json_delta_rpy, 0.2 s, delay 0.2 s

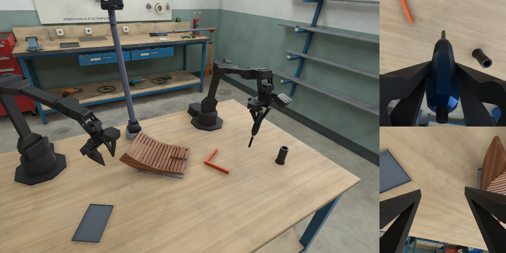R 323 -196 154, 19 21 -96, -63 78 5, 54. L 507 421 272, 10 3 -99, -19 98 1, 27. Camera 1048 -253 751, -72 43 -54, 49 87 4

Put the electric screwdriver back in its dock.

{"right": {"position": {"x": -4.4, "y": -48.2, "z": 6.8}, "rotation": {"roll": -2.5, "pitch": 2.9, "yaw": -4.8}, "grip": 0.85}, "left": {"position": {"x": 13.6, "y": 43.1, "z": 1.7}, "rotation": {"roll": 0.4, "pitch": -1.2, "yaw": 10.4}, "grip": 0.26}}
